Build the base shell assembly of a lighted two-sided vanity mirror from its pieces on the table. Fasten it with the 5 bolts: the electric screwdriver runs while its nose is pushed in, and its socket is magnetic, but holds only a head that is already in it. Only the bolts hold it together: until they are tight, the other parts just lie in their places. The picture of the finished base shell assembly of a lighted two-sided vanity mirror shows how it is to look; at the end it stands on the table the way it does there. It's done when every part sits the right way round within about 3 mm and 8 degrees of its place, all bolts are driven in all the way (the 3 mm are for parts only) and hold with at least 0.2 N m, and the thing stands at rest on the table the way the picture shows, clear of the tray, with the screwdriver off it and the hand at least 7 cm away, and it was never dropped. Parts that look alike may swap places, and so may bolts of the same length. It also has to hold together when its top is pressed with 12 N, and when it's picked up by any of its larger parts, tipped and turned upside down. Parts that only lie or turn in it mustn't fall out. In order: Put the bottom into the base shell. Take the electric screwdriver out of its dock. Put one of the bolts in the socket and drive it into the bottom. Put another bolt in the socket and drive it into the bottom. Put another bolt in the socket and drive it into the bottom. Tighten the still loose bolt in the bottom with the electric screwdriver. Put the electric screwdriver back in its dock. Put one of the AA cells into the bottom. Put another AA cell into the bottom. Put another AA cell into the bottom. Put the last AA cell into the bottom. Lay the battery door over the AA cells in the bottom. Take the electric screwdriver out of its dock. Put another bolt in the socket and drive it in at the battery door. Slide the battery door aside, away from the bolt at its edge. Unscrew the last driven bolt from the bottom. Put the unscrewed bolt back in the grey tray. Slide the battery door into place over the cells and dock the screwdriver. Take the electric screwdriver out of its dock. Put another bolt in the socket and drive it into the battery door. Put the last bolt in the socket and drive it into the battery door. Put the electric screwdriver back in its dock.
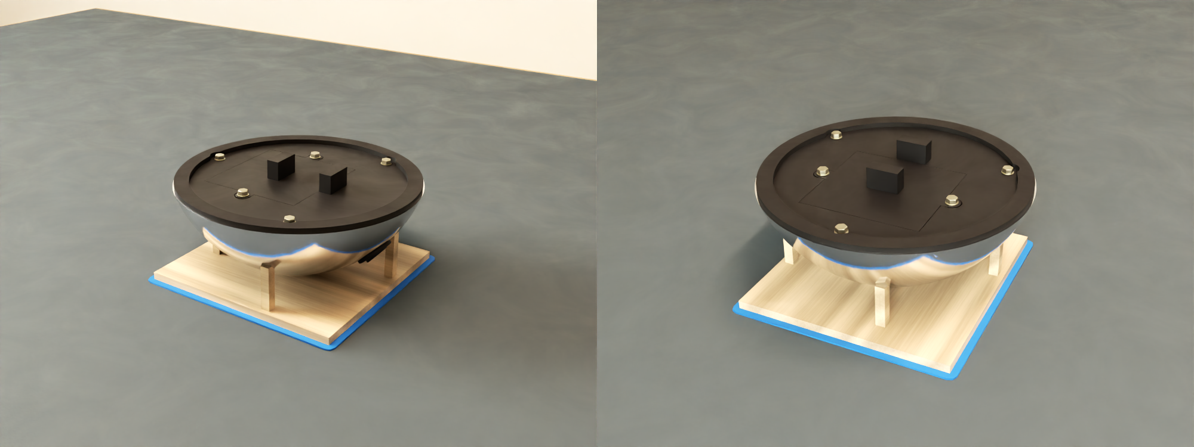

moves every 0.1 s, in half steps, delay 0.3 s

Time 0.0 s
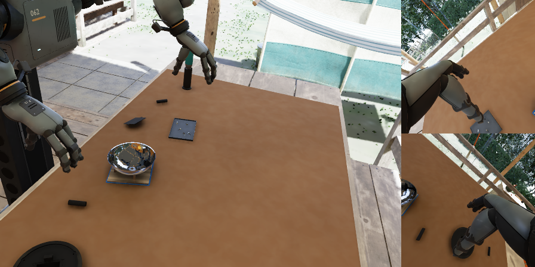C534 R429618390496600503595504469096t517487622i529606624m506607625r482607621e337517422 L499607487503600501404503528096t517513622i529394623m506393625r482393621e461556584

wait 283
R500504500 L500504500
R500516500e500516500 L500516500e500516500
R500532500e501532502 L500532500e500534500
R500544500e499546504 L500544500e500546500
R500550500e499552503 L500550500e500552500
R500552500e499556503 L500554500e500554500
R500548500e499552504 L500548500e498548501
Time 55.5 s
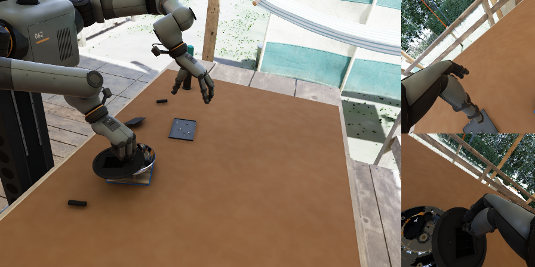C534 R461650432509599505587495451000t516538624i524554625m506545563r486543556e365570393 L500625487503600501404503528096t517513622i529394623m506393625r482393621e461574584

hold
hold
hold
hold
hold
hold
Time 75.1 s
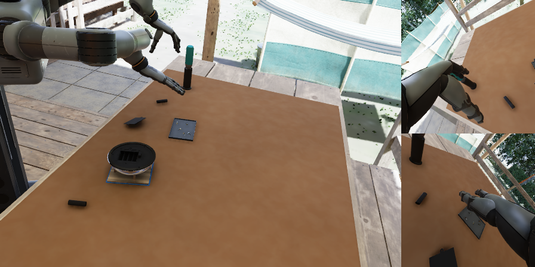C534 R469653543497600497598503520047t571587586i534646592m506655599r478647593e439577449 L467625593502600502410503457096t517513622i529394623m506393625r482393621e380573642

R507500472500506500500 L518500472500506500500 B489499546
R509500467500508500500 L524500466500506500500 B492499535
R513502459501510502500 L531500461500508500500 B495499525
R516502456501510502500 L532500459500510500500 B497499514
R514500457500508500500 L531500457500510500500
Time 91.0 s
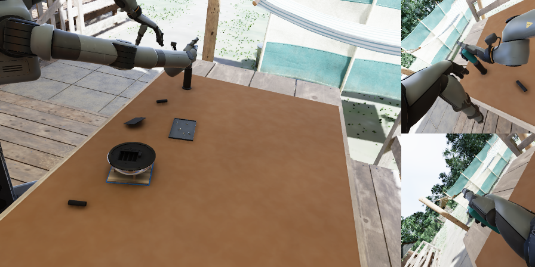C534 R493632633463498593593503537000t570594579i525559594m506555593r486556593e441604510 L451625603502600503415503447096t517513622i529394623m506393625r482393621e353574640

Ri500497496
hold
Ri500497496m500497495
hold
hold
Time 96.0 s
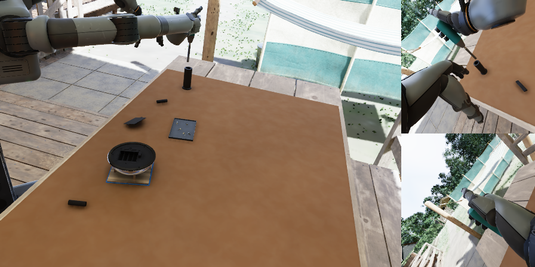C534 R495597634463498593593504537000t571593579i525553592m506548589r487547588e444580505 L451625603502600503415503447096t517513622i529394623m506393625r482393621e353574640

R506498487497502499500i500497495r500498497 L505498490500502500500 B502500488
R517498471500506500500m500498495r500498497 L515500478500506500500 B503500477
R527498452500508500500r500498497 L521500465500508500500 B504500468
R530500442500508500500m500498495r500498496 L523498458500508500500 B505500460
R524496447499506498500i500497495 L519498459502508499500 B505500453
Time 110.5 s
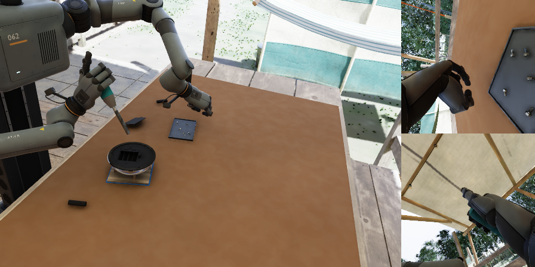C534 R438601476555467577540429442000t573593578i524547590m506541585r487538581e333639407 L514671540522577560405503531001t517466608i525441609m506456575r487460567e455582590

hold
R500500500499498498500i500498494m500499494r500499496 L500498500
hold
R500498500
Rm500499494r500499496
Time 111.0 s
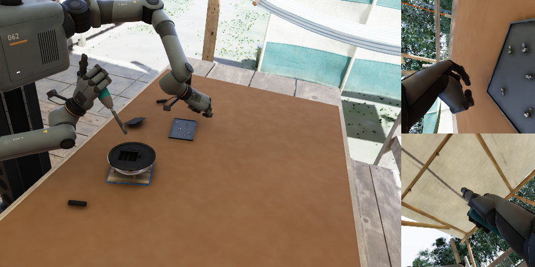C534 R436603478556462573533429438000t573593578i524547590m506540584r487537580e332645413 L514672541523576561405504531001t517466608i525441609m506456575r487460567e456583589

Ri500498493
Rm500499493
Rr500499495
hold
hold
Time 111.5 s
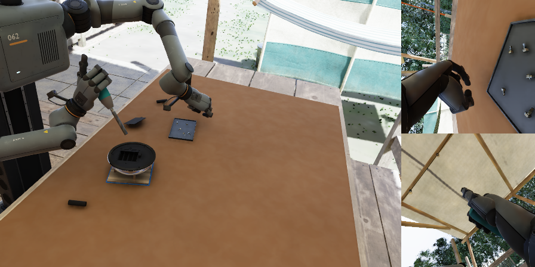C534 R436603478556462574533429438000t573593578i524546590m506539584r488536579e333645412 L514672541523576561405504531001t517466608i525441609m506456575r487460567e455583589

Ri500498493
hold
hold
Rr500499495
hold
hold
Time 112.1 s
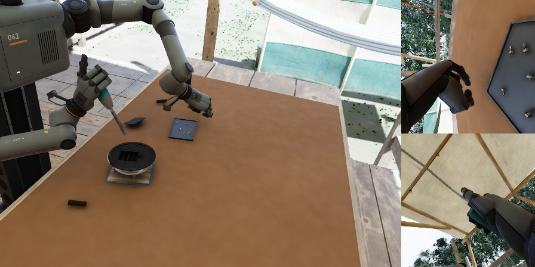C534 R436603478556462574533429438000t573593578i524545589m506538583r488535579e333645412 L514672541523576561405504531001t517466608i525441609m506456575r487460567e456583589

hold
Ri500498493
hold
Rm500500493
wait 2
Rm500500493
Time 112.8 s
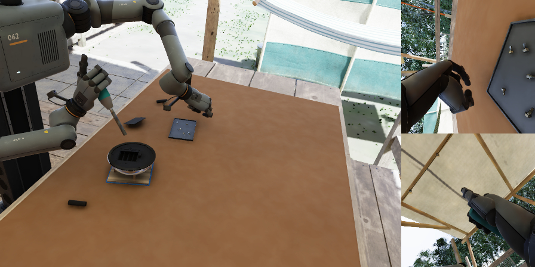C534 R436603478556462574533429438000t573593578i524545589m506538583r488535578e333645412 L514672541523576561405504531001t517466608i525441609m506456575r487460567e456583589

hold
hold
Rr500499495
hold
Rm500500493
hold
hold
Rm500500493
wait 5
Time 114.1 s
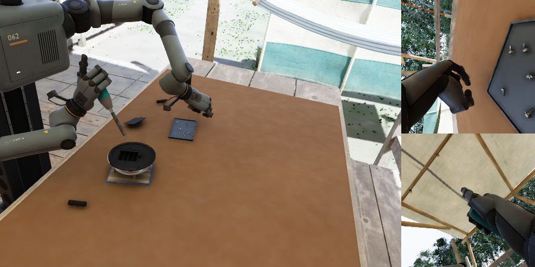C534 R436603478556462574533429438000t573593578i524544589m506537582r488534577e333645412 L514672541523576561405504531001t517466608i525441609m506456575r487460567e455583589

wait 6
L501498502501500502500
L501490504498498505500
L504484505494498508500
L502486506490496514500
L502490506484492521500
L501492502482490526500
L497490499478490527500
L494490496476488528500
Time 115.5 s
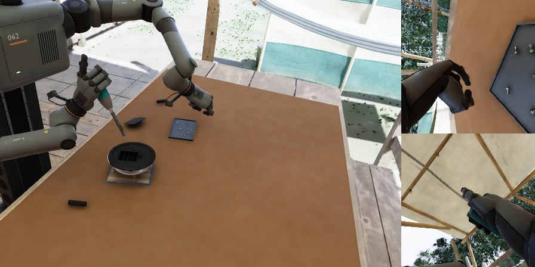C534 R436603478556462574533429438000t573593578i524544589m506537582r488534577e333645412 L514670541514581557404497528001t517466608i525441609m506456575r487460567e454581592

L491490493478488527500
L490492491478486527500
L489492487475484526500
L485494482475484526500
L482496479476484523500
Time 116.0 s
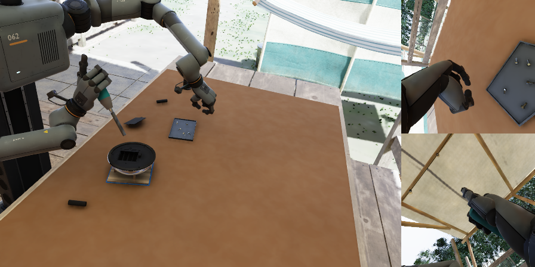C534 R436603478556462574533429438000t573593578i524544589m506537582r488534577e333645412 L512667539487591540405478521001t517466608i525441609m506456575r487460567e452581594

L480496473476482523500
L479496471476480523500
L478496468478480521500e501504497
L477498466478478521500
L478496461476478521500
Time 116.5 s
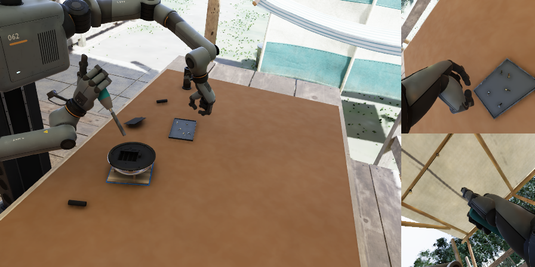C534 R436603478556462574533429438000t573593578i524544589m506537582r488534577e333645412 L508665533464592517409462514001t517466608i525441609m506456575r487460567e452582595

L476498457476478521500
L478498457478478521500
L479494454479476518500
L481486452479474518500
L483476451479474518500
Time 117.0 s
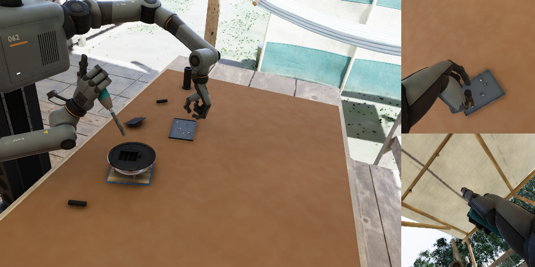C534 R436603478556462574533429438000t573593578i524544589m506537582r488534577e333646412 L501663521446584488416447506001t517466608i525441609m506456575r487460567e452585595

L486470450479474518500
L488466449480472516500
L492462448480472516500
L496460446480472516500
L498458448480472516500
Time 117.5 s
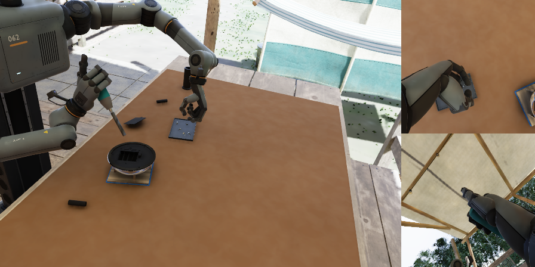C534 R436603478556462574533429438000t573593578i524544589m506537582r488534577e333646412 L498657507439568459425433499001t517466608i525441609m506456575r487460567e453588594

L504456452482470515500
L510456462482470515500
L516456473482470515500
L522456479484470514500
L525458480486468514500e499488503
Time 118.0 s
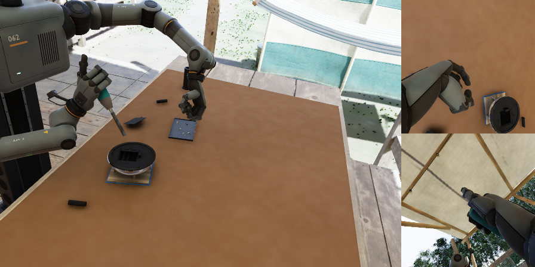C534 R436603478556462574533429438000t573593578i524544589m506537582r488534577e333646412 L498645492446550433437423493001t517466608i525441609m506456575r487460567e453589594

L526458484486468514500
L527458486486468514500
L530460489486468514500
L535458492486466514500
L538462495488466513500
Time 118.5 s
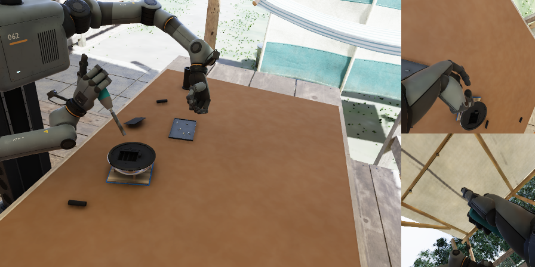C534 R436603478556462574533429438000t573593578i524544589m506537582r488534577e333644412 L506632485463533413450414489001t517466608i525441609m506456575r487460567e453587594

L537462497490468512500
L539462501490466512500
L542466504490466512500
L543468506490466512500
L545470507490466512500
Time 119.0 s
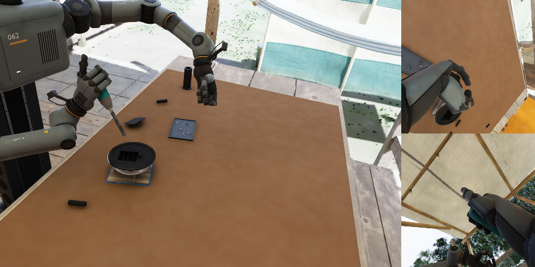C534 R436603478556462574533429438000t573593578i524544589m506537582r488534577e333645412 L517621483489518402466407487001t517466608i525441609m506456575r487460567e452585595

L544474510492466513500
L545476512492466513500
L546478515492466513500
L547484517492466513500
L548486521494464513500
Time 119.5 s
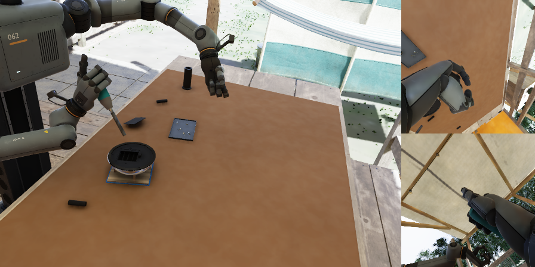C534 R436603478556462574533429438000t573593578i524544589m506537582r488534577e333645412 L531613486519509402482403487001t517466608i525441609m506456575r487460567e453581594

L547488524495466515500
L546490528495466515500
L544496529495464515500e505478483
Rm500500493 L544500529497464514500
L542500529497466514500
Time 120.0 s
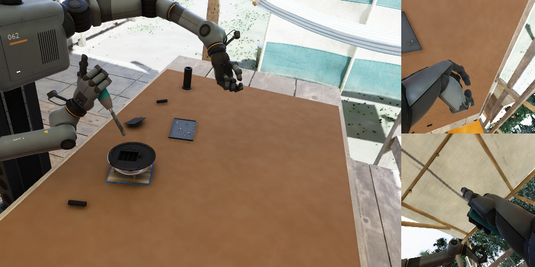C534 R436603478556462573533429438000t573593578i524544589m506537582r488534577e333645412 L545609493548507413498400491001t517466608i525441609m506456575r487460567e454578591

L539506533497466516500
L539510537497464516500
Ri500498493 L535514538497466516500
L533518539495466517500
L531522538497466516500
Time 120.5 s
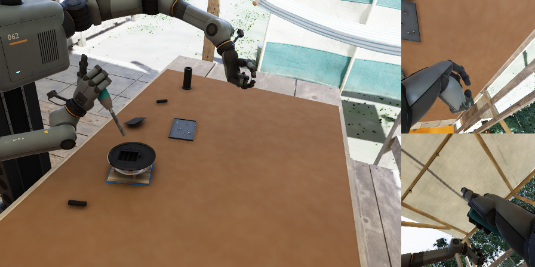C534 R436603478556462573533429438000t573593578i524544589m506537582r488534577e333645413 L558609503573512432514401497001t517466608i525441609m506456575r487460567e456573586

Rm500500493 L526524537498466518500
Rr500500495 L522528539498466518500
L519532542498466518500
Ri500498493m500500493 L517534541498468518500
Rr500500495 L512536540499468520500
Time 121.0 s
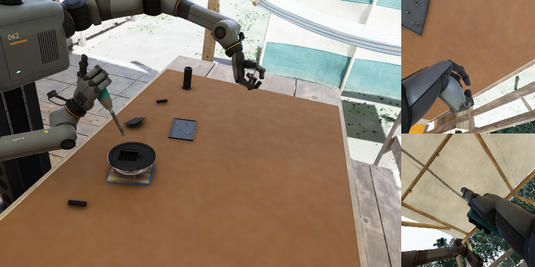C534 R436603478556462573533429438000t572593578i524543589m506537582r488533577e333645412 L567617516589525461530405509001t517466608i525441609m506456575r487460567e458573579

L505540538499468520500
Ri500499492 L501544538497468522500
Rm500500493r500500495 L496548537497468522500
L491548535499470522500
L484550533499470522500
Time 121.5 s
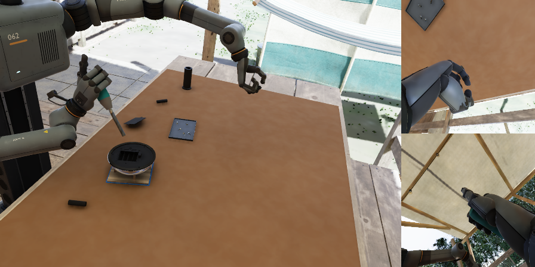C534 R436603478556462573533429438000t572593578i524543588m506536582r488533576e333645412 L570628528591540488542412522001t517466608i525441609m506456575r487460567e461576573

L473554531497470522500
Rr500500495 L456558531496470525500
Rm500500493 L442560527497472527500
L434558524497474527500e495496521
Ri500499492e500504500 L426558520497474527500
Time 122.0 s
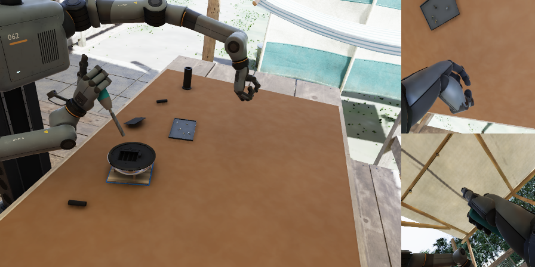C534 R436603478556462573533429438000t572593578i524543588m506536581r488533576e333645412 L566641538582556509550421536001t517466608i525441609m506456575r487460567e462580570

L420552514497474527500
L417548511497474529500
Rr500500495 L417540504496476529500
L413536499494478530500
L411528494492478532500e494496519
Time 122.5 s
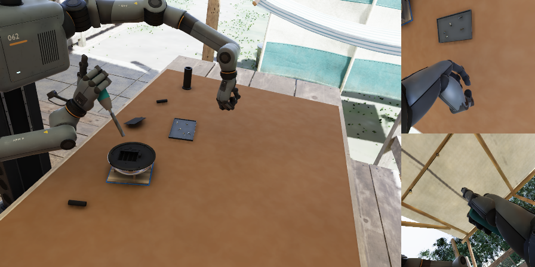C534 R436603478556462574533429438000t572593578i524543588m506536581r488532576e333645413 L544659544559576527557438554001t517466608i525441609m506456575r487460567e460581578

Rm500500493 L412522487492480532500
Ri500499492 L415514482492482532500
L426510484494486530500
Rr500500495 L461502491495492517500
L489500498
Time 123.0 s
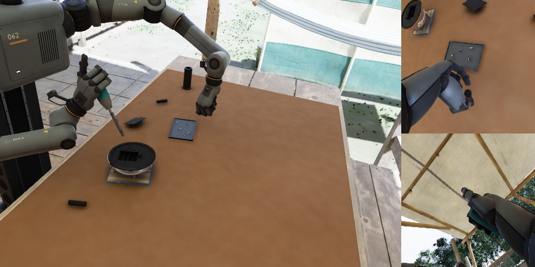C534 R436603478556462574533429438000t572593578i524542588m506536581r488532576e332644413 L521668543532590531559456568001t517466608i525441609m506456575r487460567e458580582

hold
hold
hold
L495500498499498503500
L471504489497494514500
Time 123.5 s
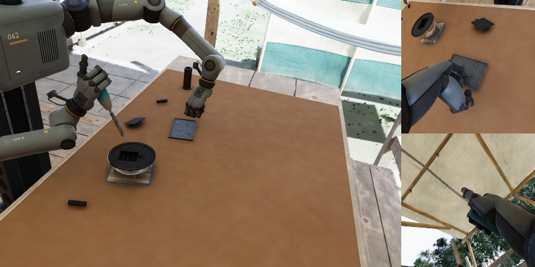C534 R436603478556462574533429438000t572593578i524542588m506535581r488532576e332645413 L510669540518594529559466573001t517466608i525441609m506456575r487460567e457581584

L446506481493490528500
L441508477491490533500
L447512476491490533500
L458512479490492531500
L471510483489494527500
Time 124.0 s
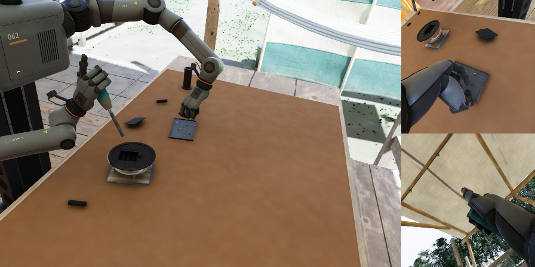C534 R436603478556462574533429438000t572593578i524542588m506535581r488532576e332645413 L501670536500597525560480578001t517466608i525441609m506456575r487460567e458583585

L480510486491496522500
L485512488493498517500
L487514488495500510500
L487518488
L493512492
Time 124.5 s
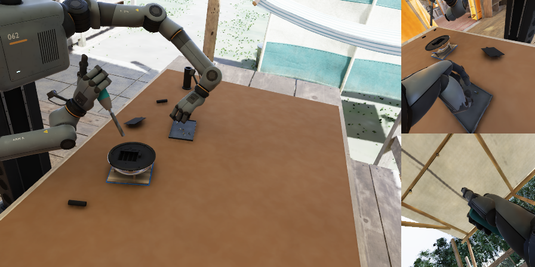C534 R436603478556462574533429438000t572593578i524542588m506535581r488532576e332645413 L493673531477596517558499582001t517466608i525441609m506456575r487460567e459589582

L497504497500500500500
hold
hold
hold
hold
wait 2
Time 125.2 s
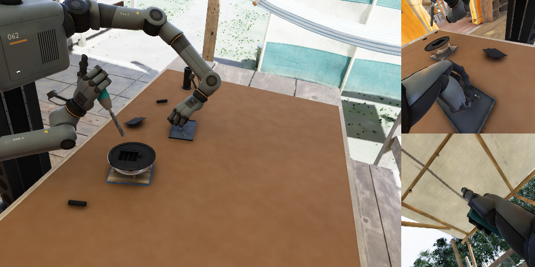C534 R436603478556462574533429438000t572593578i524542588m506535581r488532576e332645413 L491676529474595515558503581001t517466608i525441609m506456575r487460567e459592580

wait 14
L499502504
L501508515
L501512521
L501512521500498500500
L502512516
L501512508
L501510502
L500508500
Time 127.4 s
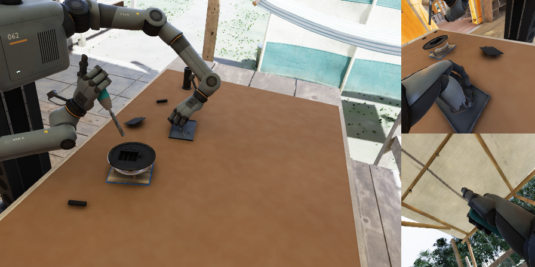C534 R436603478556462574533429438000t572593578i524542588m506535581r488532576e332645413 L491679533474595515557503582001t517466608i525441609m506456575r487460567e459593582

hold
hold
L500500500
hold
hold
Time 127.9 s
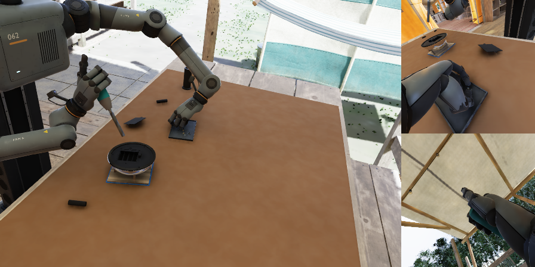C534 R436603478556462574533429438000t572593578i524542588m506535581r488532576e332645413 L491681534474595515557503582001t517466608i525441609m506456575r487460567e459595581

hold
hold
hold
hold
L499502498
Lt500501500
hold
Lt499501500
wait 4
L499502503t500500501
hold
hold
Lt500501501
hold
hold
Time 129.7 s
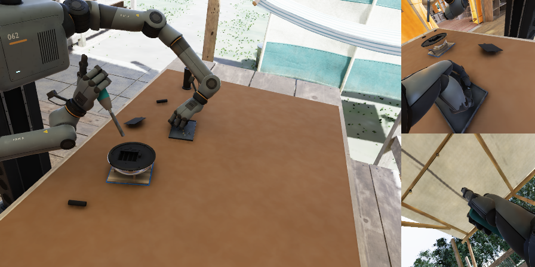C534 R436603478556462574533429438000t572593578i524542588m506535581r488532576e332645413 L491681534474596515557502582001t517466607i525440609m506456575r487460567e459595581

Li500499500
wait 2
Lt500497501i500504500
Lt500496500
Li500505500
Lt500497500i500505500
Lt500497500i500505500
Lt500502501i500501500
L500504500t500499499i500502498m500500499r500500499
Lt501498498i500503497m500500497r500500497
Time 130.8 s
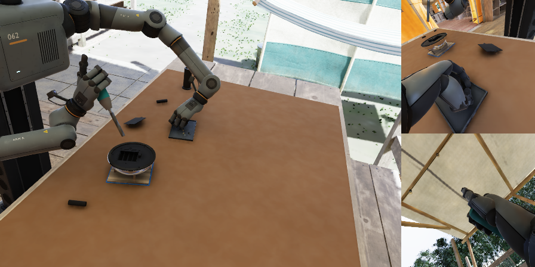C534 R436603478556462574533429438000t572593578i524542588m506535581r488532576e332645413 L491681534474596515557502582000t517463607i525446609m506456575r487460567e459595581

Lt500498499
Lt500497499m500500497r500500497
Lm500500497r500500497
L501498502m500500497r500500497
L501496502m500500497r500500497
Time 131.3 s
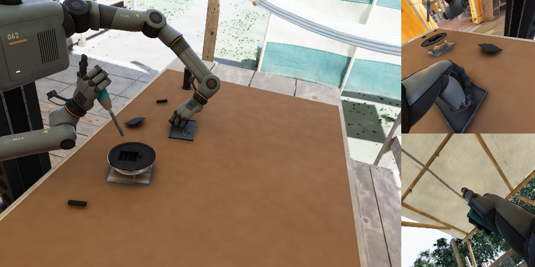C534 R436603478556462574533429438000t572593578i524542588m506535581r488532576e332645413 L491681534474595515557503582000t518463607i525447608m506456572r487460564e459595581

L500492500t501496499i500503499m500500497r500500497
Lm500500497r500499498
L498494501m500500497
Lm500499498r500499499
Lr500499499
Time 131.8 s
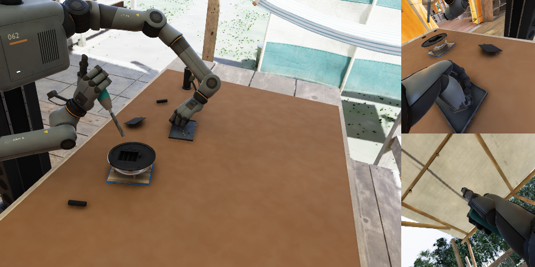C534 R436603478556462574533429438000t572593578i524542588m506535581r488532576e332645413 L491680534474595515557503582000t517463607i524447608m506456568r487460560e459594582

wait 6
Lt501496498
hold
hold
hold
hold
R499490504496500501500 L499490496
R498476511494496502500 L497474491
R494464524491490505500i500499492r500500495 L493456481501496504500
R491460539486486507500 L488444466506490511500
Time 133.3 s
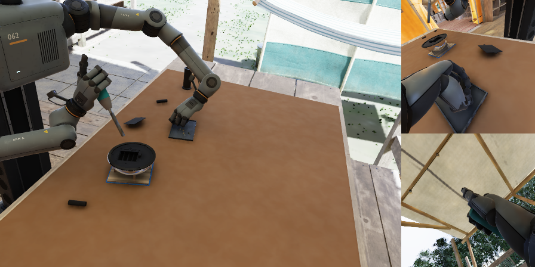C534 R436603478556462574534429438000t572593578i524542588m506535581r488532576e332644413 L491680534474595515557503582000t517463608i524447609m506455565r487458558e459594582

R489462553482482509500m500500493 L484440450509484518500
R487462564479478512500 L482438437510478522500
R486468573477476513500 L480438431511476524500e509484471
R486476575477474513500i500499492m500500492e545476478 L478438432511476526500
R491482569477476513500r500500495 L477442430511474526500e507488472
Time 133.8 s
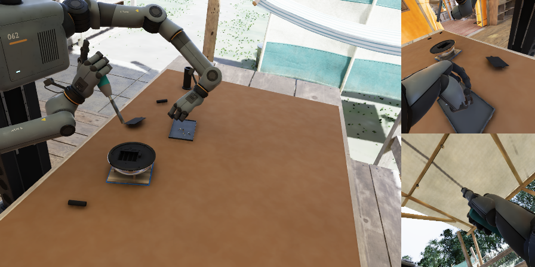C534 R434594488548473584545425451000t572593578i524542588m506535581r488532575e337640408 L488666525464592517549504587000t517462608i524447609m506455565r487458558e460589580

R496490561479478512500e553482483 L475446430514474527500
R500492549482480509500i500499492 L476444432511474526500e505486477
R505502537484484508500r500500495e545470484 L473452435511474526500
R507504525487488507500 L474448433511474526500i500502499
R510512511491492505500 L471456436513474525500e503492484
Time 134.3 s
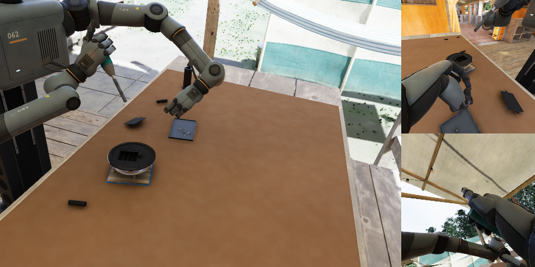C534 R432589506532493595560424474000t572593578i524542588m506535581r488532575e347634405 L482650507442580515529503596000t517462608i524447609m506455565r487458558e461587573

R511510502494496502500e517472488 L473452435511474524500
R504506501496498499500r500500495 L470460439511476526500e501490491
Ri500499492 L470464447511476524500
L475466454509478520500t502496497
L475476466509480518500
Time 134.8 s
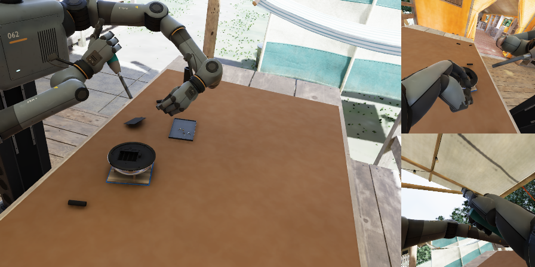C534 R434592513522503598566426487000t572593578i524542588m506535580r488531575e356626401 L473635486420560506503495600000t517462608i524447609m506455565r487458558e462584568

L476480475506484517500
L479486482505488513500t501496498
Rr500500495 L480492490503492508500
L483496495501494504500
L491498499
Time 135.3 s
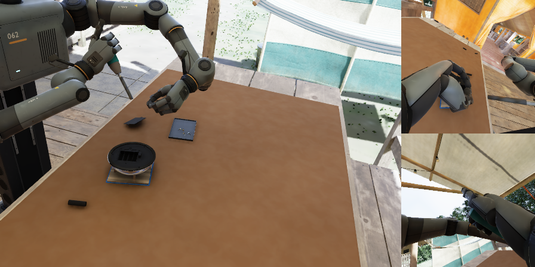C534 R434592513522503598565425488000t572593578i524541588m506535580r488531575e356626401 L466627476411546496488486598000t518462607i525447609m506455565r487458558e462582569

hold
hold
hold
hold
hold
hold
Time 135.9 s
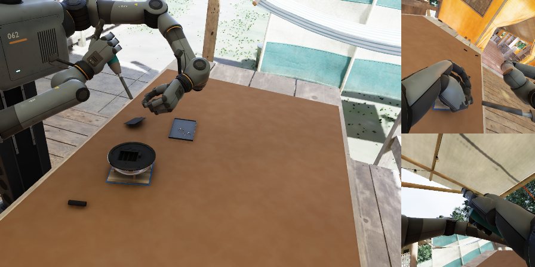C534 R434592513522503598565425488000t572593578i524541588m506534580r488531575e356626401 L463626474410542492484484598000t517462607i525447609m506455565r487458558e462582571

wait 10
L496502501
L484510508
L472518512
L469522513
L471520513
L476512511502502499500
L480506509
